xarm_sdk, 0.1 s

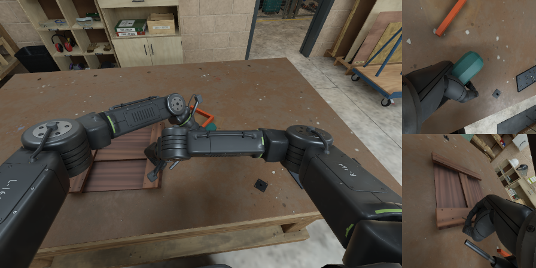R 448 89 91, -1 -1 -100, 73 68 -2, 0, tips 15 34 90, 16 45 91, 6 37 56, -9 35 50, -18 34 45. L 504 -102 93, -65 -69 -32, -45 1 89, 0, tips 14 -25 105, 17 -31 98, 5 -36 69, -9 -32 67, -20 -31 65. Base. Camera 133 -9 595, 65 -8 -76, -12 -99 0
right.set_servo_cartesian([448.0, 89.4, 90.6, -179.1, 0.2, 133.2])
right.set_gripper_position(0)
right.move_thumb(14.8, 34.4, 89.5)
right.move_index(15.8, 44.9, 90.8)
right.move_middle(5.6, 37.2, 56.0)
right.move_ring(-8.7, 35.1, 49.7)
right.move_little(-17.9, 34.1, 45.0)
left.set_servo_cartesian([504.1, -101.5, 93.3, 109.8, -18.5, -49.9])
left.set_gripper_position(0)
left.move_thumb(14.4, -25.0, 104.9)
left.move_index(16.5, -31.0, 98.1)
left.move_middle(4.9, -36.3, 68.8)
left.move_ring(-8.5, -32.4, 66.8)
left.move_little(-19.6, -31.4, 65.3)
base.move(0.0, 0.0, 0.0)

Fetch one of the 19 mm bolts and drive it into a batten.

right.set_servo_cartesian([433.1, 72.0, 74.2, -179.5, -0.2, 132.7])
right.move_thumb(14.9, 35.7, 88.7)
right.move_index(15.8, 43.2, 89.8)
right.move_middle(5.6, 37.2, 56.2)
right.move_ring(-8.8, 35.1, 49.8)
right.move_little(-18.3, 34.0, 45.1)
left.set_servo_cartesian([504.1, -101.7, 94.0, 110.2, -18.3, -50.0])
left.move_thumb(17.2, -46.2, 98.8)
left.move_index(19.4, -16.5, 87.7)
left.move_middle(5.1, -36.9, 62.4)
left.move_ring(-8.7, -33.9, 55.0)
left.move_little(-18.0, -33.2, 50.2)
base.move(0.0, 0.1, 0.0)
